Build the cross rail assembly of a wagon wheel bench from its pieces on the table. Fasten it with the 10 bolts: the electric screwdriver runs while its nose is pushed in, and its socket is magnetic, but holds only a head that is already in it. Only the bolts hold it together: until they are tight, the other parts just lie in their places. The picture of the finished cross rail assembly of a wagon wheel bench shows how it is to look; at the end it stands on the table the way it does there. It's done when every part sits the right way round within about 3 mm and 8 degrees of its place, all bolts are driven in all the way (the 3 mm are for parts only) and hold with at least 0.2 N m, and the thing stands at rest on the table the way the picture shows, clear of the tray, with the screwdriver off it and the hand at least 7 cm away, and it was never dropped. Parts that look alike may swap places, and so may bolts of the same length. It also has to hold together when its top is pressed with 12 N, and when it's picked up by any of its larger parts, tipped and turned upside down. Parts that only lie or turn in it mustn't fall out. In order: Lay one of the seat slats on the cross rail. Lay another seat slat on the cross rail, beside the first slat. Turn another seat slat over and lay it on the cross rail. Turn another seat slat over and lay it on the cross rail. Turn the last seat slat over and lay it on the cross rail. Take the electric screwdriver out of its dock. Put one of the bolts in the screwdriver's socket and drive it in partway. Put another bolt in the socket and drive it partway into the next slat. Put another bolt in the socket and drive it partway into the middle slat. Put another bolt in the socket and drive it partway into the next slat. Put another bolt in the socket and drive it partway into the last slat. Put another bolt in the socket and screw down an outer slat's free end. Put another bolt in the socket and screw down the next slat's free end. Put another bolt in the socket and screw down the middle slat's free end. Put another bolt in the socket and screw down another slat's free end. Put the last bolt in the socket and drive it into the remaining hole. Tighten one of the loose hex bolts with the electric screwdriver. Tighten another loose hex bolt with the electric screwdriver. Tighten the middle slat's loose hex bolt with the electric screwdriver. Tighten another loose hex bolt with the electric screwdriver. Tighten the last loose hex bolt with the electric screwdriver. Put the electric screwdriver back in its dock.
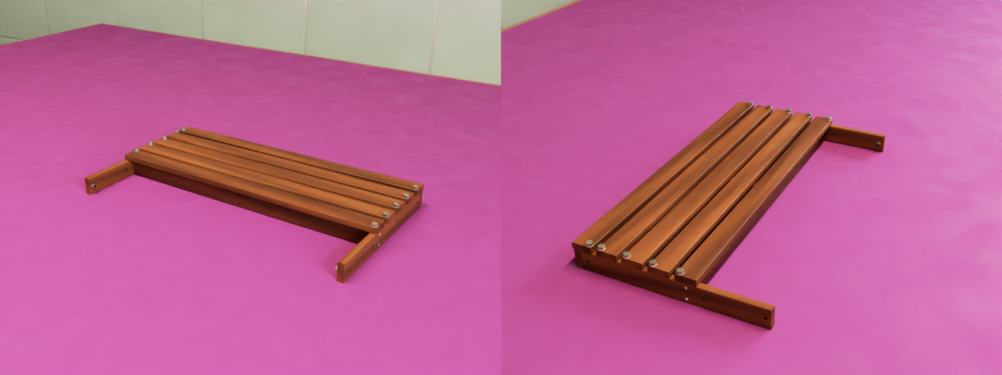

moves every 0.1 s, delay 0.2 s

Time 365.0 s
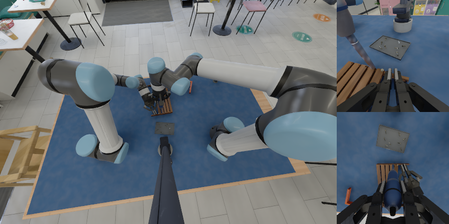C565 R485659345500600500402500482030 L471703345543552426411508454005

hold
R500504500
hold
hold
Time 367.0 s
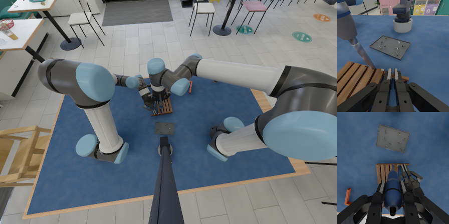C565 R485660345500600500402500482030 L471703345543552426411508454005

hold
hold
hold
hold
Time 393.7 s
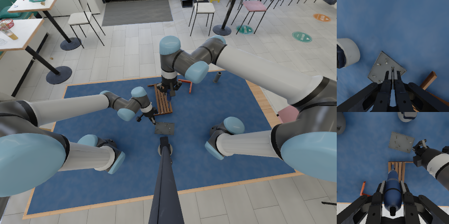C565 R499638347500600500402500482030 L471697322523592469451538578002

L490499507487487502500
L491499508488488502500
L491499509488488502500
L492499509487488502500
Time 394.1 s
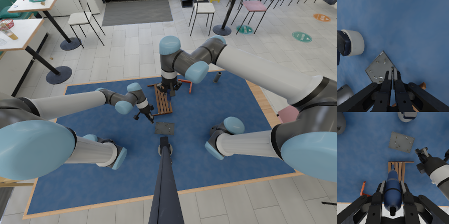C565 R499638347500600500402500482030 L467697325529586458436550559002

L492500509487488503500
L492500510486488503500
R497499500 L493499510486489503500
R492500499 L494499511486490504500
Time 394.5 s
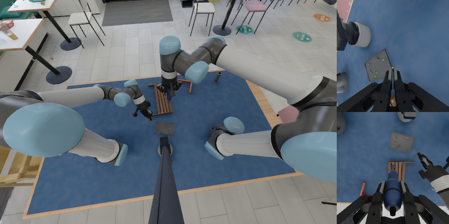C565 R499638347500600500402500482030 L463696329535578447425557535002

R483501498 L495499511486490505500
R474502496 L495499512486490505500
R465503495 L495499512486490505500
R458505494 L496499511486491505500
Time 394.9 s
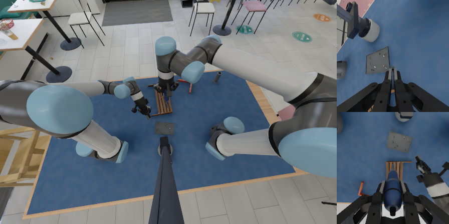C565 R492638346500600500402500482030 L461696334539568438418556510002

R457505494 L497499511485491505500
R461505495 L498499512485491505500
R469505496 L498499512485492506500
R476507497 L499499512485493506500
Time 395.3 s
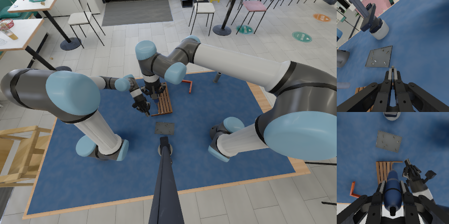C565 R475641343501600500402501482030 L459695339543557430414549487002

R485506498 L500500513485493506500
R492506499 L500500513484493507500
R497503500 L501500512484494507500
R499502500 L502499512485494507500
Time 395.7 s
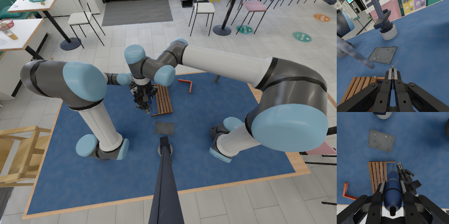C565 R467644342500600500402500482030 L459695345546545423412535467002

R500500500 L503500511485495507500
L503500510485495507500
L504501507485496507500
L505502503487497506500
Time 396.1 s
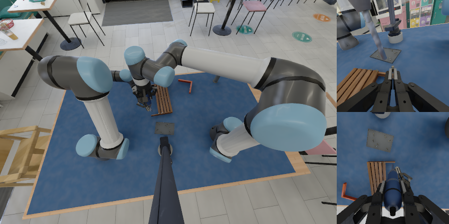C565 R467644342500600500402500482030 L460695349548532418412516454002

L507503498489498505500
L509504493493498503500
L508504490496499502500
L506503491
